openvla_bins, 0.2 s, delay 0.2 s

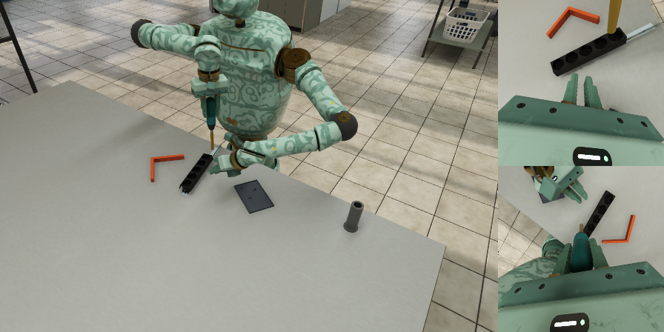R -128 -181 1142, -3 78 63, -92 22 -31, 32. L -121 17 1205, -67 28 69, 71 -6 70, 13. Base. Camera 866, 3 -77 -63

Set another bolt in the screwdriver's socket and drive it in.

128 128 128 128 128 128 51 142 135 126 83 170 157 30 128 128 128
